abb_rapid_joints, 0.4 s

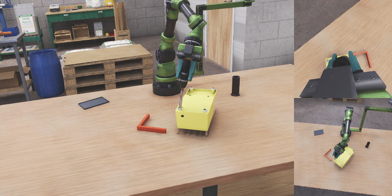R joints -16 19 -17 89 -42 59 31, 515 -69 255, 40 -42 -82, -56 -82 14, 37. Camera 1510 -410 604, -91 17 -38, 21 97 -7
MoveAbsJ [-16.1,18.9,-17.0,89.5,-41.6,58.9,30.8], vmax, fine, tool0;
g_MoveTo 37.4;

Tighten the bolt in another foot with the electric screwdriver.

MoveAbsJ [-10.5,17.3,-15.3,90.5,-32.9,55.3,25.8], vmax, fine, tool0;
g_MoveTo 0.3;
